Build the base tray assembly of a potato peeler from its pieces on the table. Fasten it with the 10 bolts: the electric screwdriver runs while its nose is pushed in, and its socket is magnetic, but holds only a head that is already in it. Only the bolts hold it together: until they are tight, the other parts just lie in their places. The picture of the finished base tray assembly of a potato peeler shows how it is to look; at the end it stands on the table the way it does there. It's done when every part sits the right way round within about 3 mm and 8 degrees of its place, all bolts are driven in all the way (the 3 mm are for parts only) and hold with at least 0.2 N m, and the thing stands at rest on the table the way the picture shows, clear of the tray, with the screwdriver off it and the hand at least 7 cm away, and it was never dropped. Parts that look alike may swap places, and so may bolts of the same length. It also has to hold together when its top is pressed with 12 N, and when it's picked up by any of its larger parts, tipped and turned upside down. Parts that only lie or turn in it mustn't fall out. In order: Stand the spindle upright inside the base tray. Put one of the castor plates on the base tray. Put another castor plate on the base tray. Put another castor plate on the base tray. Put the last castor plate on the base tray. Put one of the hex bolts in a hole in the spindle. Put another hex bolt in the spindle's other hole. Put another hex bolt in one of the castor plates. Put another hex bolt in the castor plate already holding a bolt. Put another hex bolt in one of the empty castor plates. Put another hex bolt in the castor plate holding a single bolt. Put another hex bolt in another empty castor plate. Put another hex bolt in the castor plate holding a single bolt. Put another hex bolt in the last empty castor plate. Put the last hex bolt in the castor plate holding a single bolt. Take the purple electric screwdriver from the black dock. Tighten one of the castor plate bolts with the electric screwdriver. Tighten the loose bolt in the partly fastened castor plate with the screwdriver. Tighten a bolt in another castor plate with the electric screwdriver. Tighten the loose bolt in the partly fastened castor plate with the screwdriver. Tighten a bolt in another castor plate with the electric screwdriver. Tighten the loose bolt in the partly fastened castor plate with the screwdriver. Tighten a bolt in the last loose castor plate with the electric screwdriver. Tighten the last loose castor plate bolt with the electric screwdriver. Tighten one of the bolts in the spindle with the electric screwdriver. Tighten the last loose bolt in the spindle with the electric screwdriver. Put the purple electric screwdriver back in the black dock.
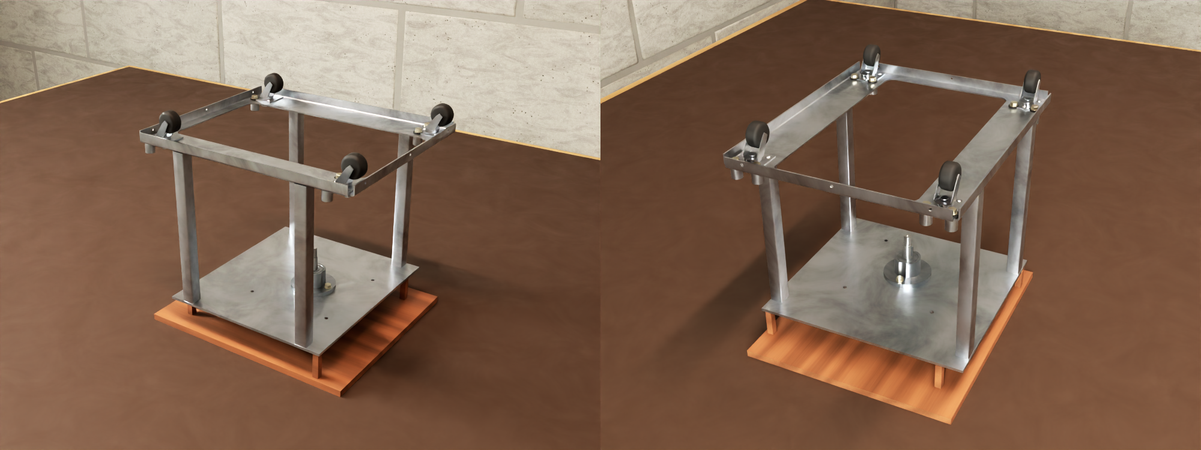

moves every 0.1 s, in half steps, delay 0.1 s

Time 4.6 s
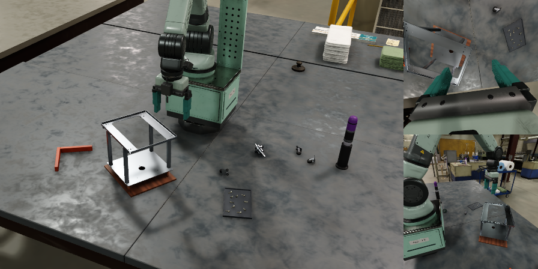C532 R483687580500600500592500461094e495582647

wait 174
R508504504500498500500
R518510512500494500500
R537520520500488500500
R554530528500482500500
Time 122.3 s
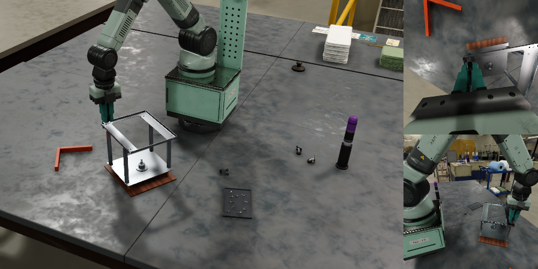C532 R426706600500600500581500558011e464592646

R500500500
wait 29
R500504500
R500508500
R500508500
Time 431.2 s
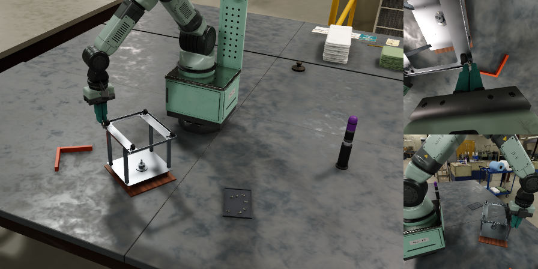C532 R420709604501600501419501442006e471596637

R500502500
R500502500
R500502500
R500504500
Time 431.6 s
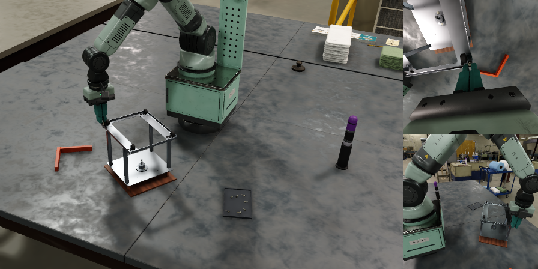C532 R420710604501600501419501442006e471596637

hold
hold
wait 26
R500500500500500500504
hold
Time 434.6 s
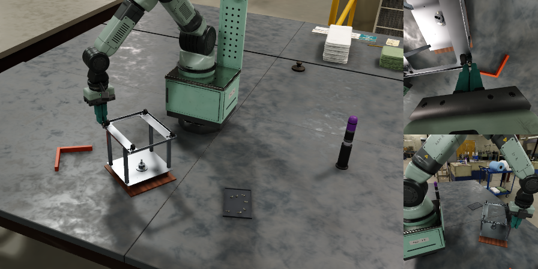C532 R420710604501600501419501442006e471596636

hold
hold
hold
hold
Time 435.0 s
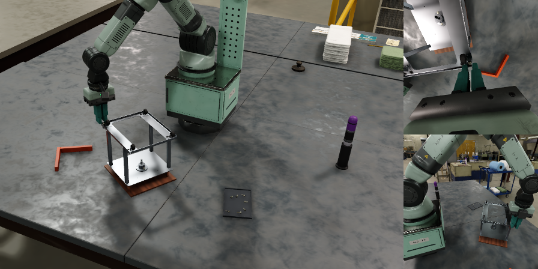C532 R420710604501600501419501442010e471596636

hold
hold
hold
hold
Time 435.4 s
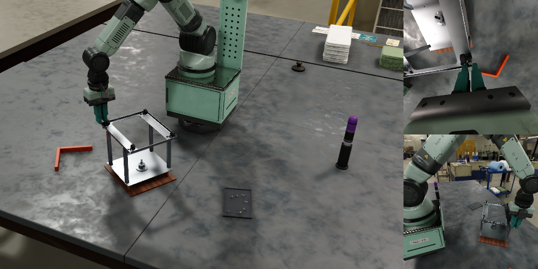C532 R420710604501600501419501442010e471596636

hold
hold
hold
hold
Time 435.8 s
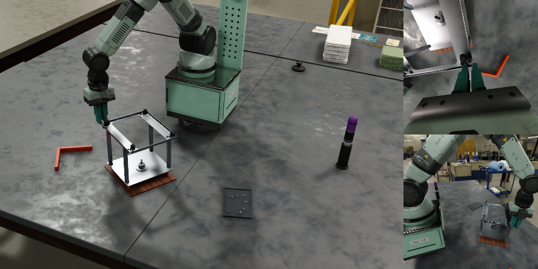C532 R420710604501600501419501442010e471596636

hold
hold
hold
hold
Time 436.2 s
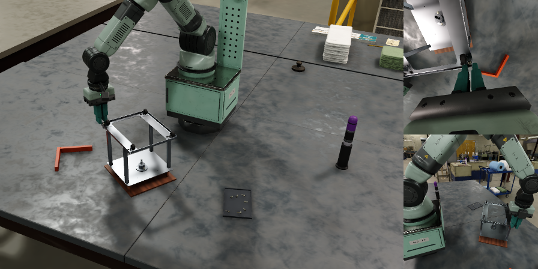C532 R420710604501600501419501442010e471596636

hold
hold
hold
hold
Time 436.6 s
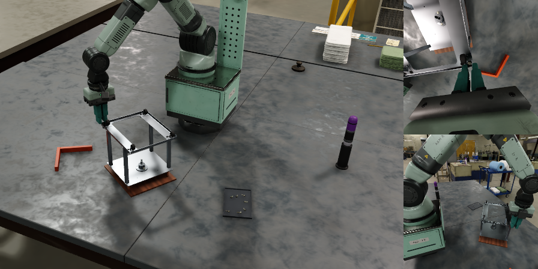C532 R420710604501600501419501442010e471596636

hold
hold
hold
hold
hold
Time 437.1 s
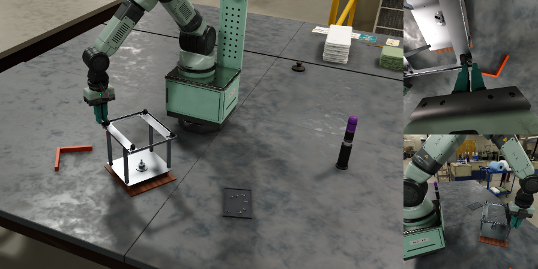C532 R420710604501600501419501442010e471596636

hold
hold
hold
hold
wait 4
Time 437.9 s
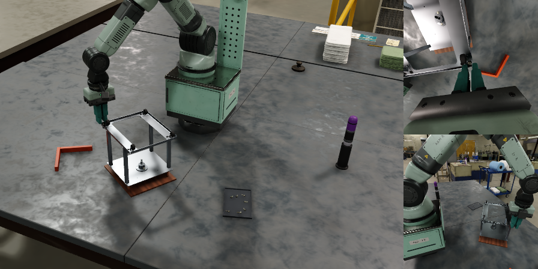C532 R420710604501600501419501442010e471596636

hold
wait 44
R500496500
R500488500
R503476498
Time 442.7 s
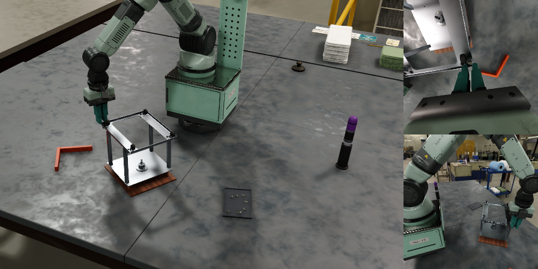C532 R420710604501600501419501442010e471596636

R510464497502500499500
R526460491503498498500
R546464485506496498500
R568470478509494499500
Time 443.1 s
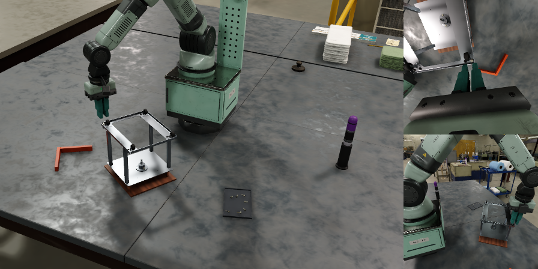C532 R423703604501600502419502442010e474593638

R587480474512494499500
R596490473513492501500
R599498473513492501500
R601498472513492501500
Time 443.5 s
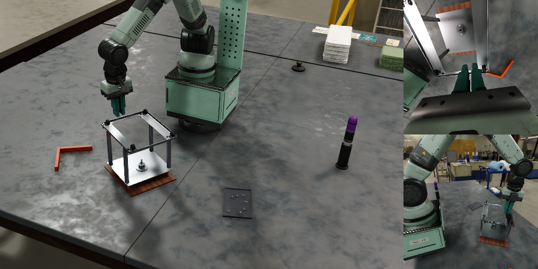C532 R439699598501600509422507438010e485590638

R595498471514494502500
R597498470512494503500
R598498469511494505500
R601498469512492506500
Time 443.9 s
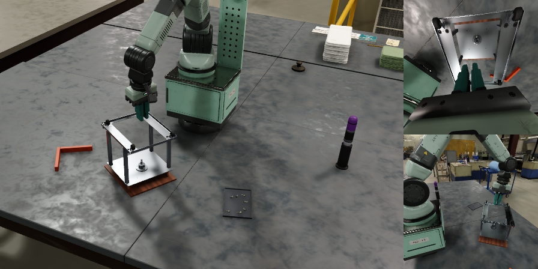C532 R460698592499598519425511435010e497591635

R601498469512494506500
R599502471510494507500
R597508470510494507500
R591522472509494509500
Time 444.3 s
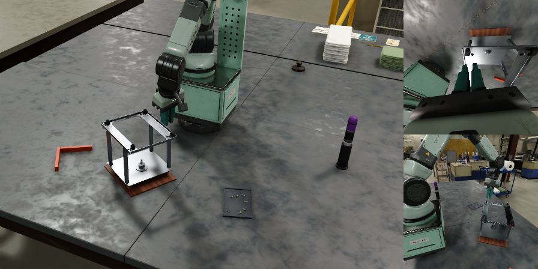C532 R481698586493596527427513433010e510593632

R586536473506494508500
R581552476506496508500
R574564476506496508500
R569570480504496509500
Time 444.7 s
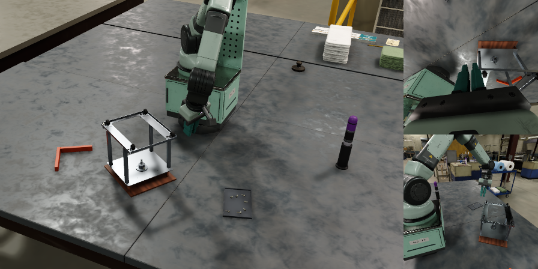C532 R500705580485594531429512431010e521601626

R569572480503496508500
R573572478501496509500
R573572478501496509500
R574572476501496509500
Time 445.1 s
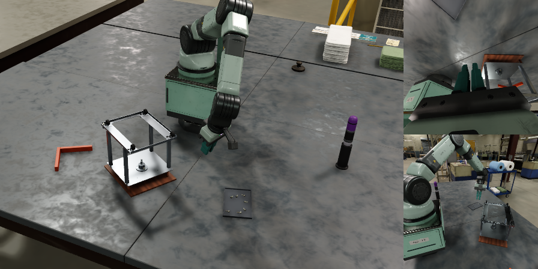C532 R514720575478592534430510429010e532615619

R568572478501498509500
R568574478500498510500
R568572478500496510500
R566566479500496510500
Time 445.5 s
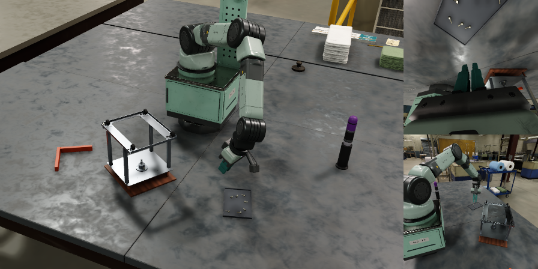C532 R530735571471589534431506428010e542633615

R560562481500498510500
R548550485500498507500
R535536490
R520520493498498501500
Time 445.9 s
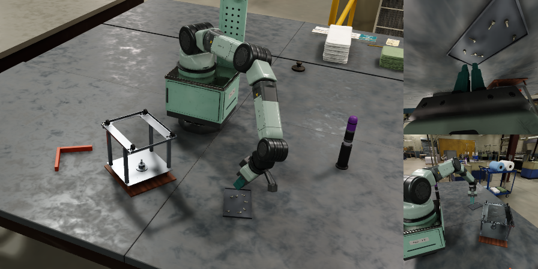C532 R542748567464587534433501426010e548652613

R508508497
hold
hold
hold
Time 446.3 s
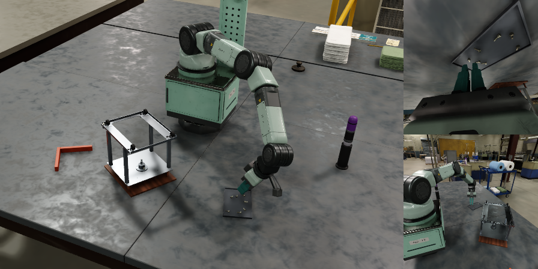C532 R545751566463587533433500426010e549656613

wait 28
R500502500500502500500
R500506503500508503500
R499512506500514503500
R500514503498512501500
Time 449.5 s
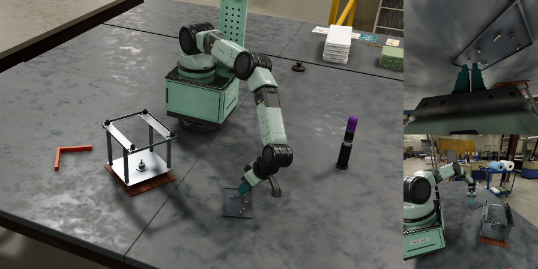C532 R545751566463587534431500427010e549656613

R500512500
R500510500
R500506500
R500504500
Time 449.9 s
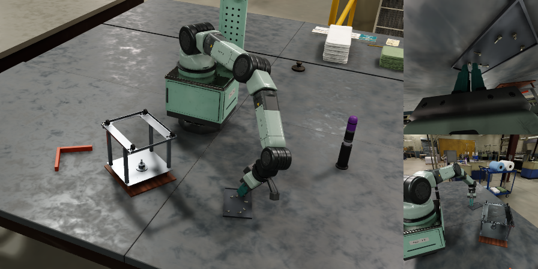C532 R545754567465587535428499431010e548659612

R500502500
R500502500
R500502500500500500497
R500500500500500500507
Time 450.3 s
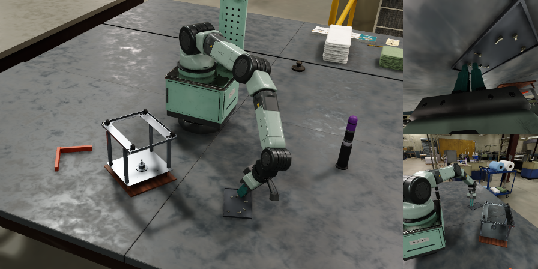C532 R545755567465587535428499431010e548659612

R500500500
R500500500500500500497
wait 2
R500500500500500500507
hold
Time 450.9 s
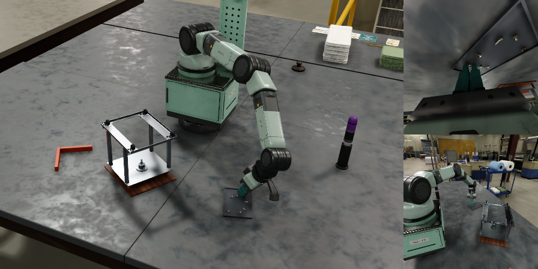C532 R545755567465587535428499431007e548659612

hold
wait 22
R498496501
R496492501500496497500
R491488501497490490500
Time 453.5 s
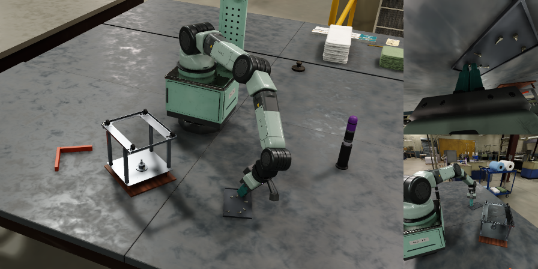C532 R545755567465587535428499431007e548659612

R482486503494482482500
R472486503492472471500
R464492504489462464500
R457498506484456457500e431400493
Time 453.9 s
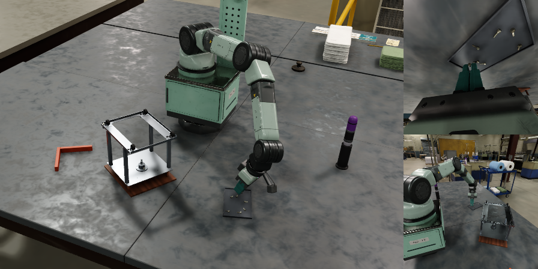C532 R541752567472592528438505422007e546646613

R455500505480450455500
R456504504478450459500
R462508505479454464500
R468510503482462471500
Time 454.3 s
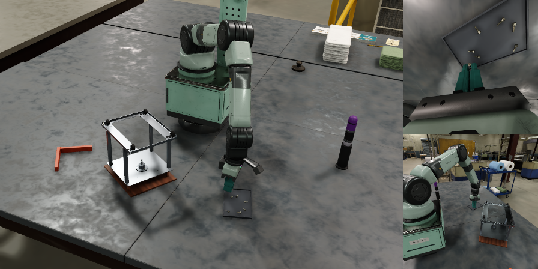C532 R532752568495599510470508405007e529628611

R475508503485472479500
R487508502491484487500
R493506500495492493500
hold
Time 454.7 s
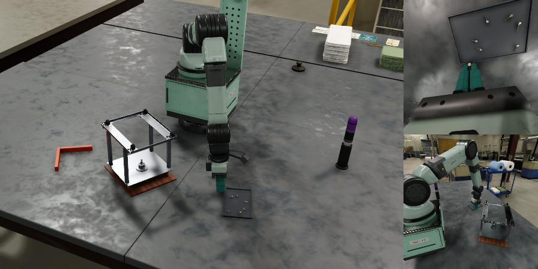C532 R527754569510599499492500400007e511624609

hold
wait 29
R500502497
R502504496500502497500
hold
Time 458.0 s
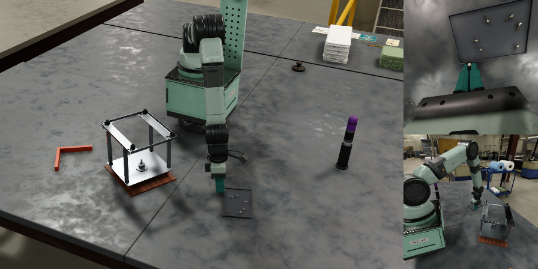C532 R526755569511599499493499400007e510625608

R500502500
R500502500
hold
R500502500
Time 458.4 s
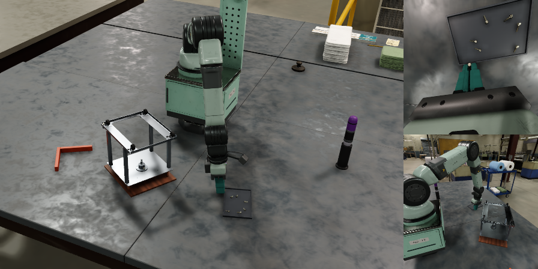C532 R527755569513599499492500400007e509626608

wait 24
R500500500500500500515
R500500500500500500504
hold
hold
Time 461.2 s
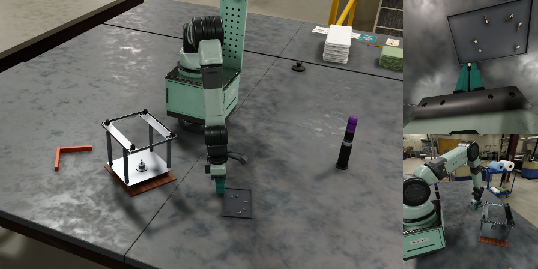C532 R527756569512599499492500400008e509626608

R500500500500500500497
hold
hold
R500500500500500500497
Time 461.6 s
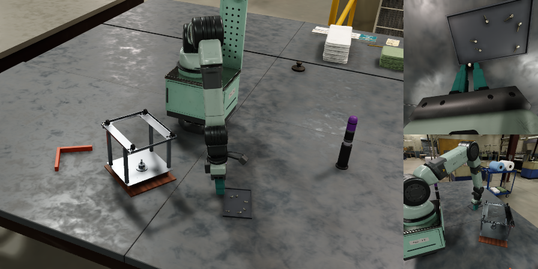C532 R527756569512599499492500400017e509626608

hold
hold
R500500500500500500497
hold
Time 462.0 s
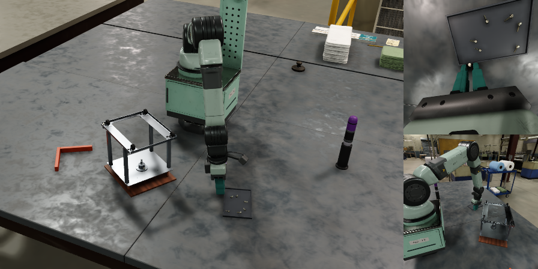C532 R527756569512599499492500400014e509626608

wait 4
R500500500500500500503
hold
hold
R500500500500500500497
hold
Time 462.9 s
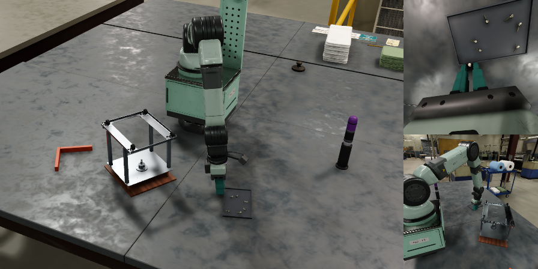C532 R527756569512599499492500400015e509626608

hold
hold
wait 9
R500500500500500503500
R500498500499500506500
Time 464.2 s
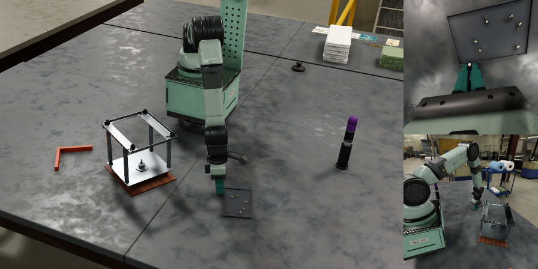C532 R527756569512599499492500400009e509626608

R500496500502500513500
R498496501502500523500
R501494502504500536500
R500492500503500549500
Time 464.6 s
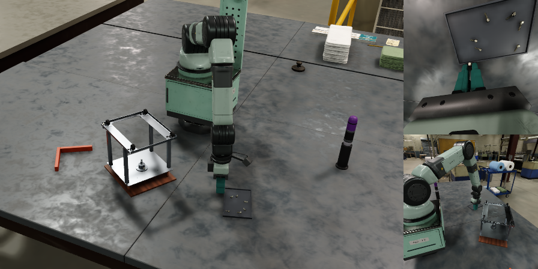C532 R526755569500600500492500400009e518625609

R500490500504500556500e649542543
R500490500504500561500
R500490500503500559500
R503492500502500555500
